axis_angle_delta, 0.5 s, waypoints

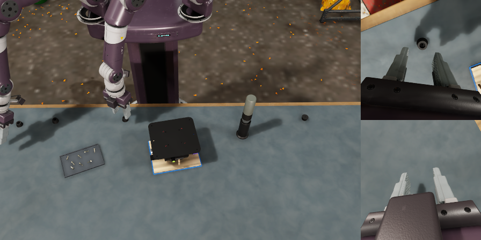R 453 -546 80, 36 -33 -87, -44 -89 15, 46. L 333 -104 58, 0 1 -100, 51 86 1, 46. Base. Camera 1145 117 1101, -59 1 -81, 2 100 -1

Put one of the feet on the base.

right position: -9.1 1.7 -1.9; rotation: 0.69 0.69 -0.21 27.5
left position: 0.0 0.0 0.0
base: 0.0 0.0 0.0
